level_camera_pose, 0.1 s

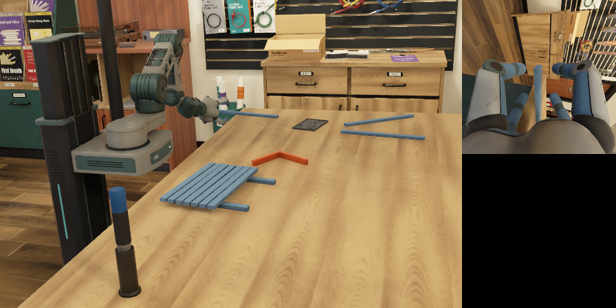R -80 628 2448, 49 30 82, 71 -68 -18, 74, tips 0 -46 158, 46 0 158, 0 46 158, -46 0 158. Base. Camera 1400, -2 32 95, 100 5 0
R480657862549530582571432482074t500500500i500500500m500500500r500500500 B500500500

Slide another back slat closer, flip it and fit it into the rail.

R480656861547537580574434486074
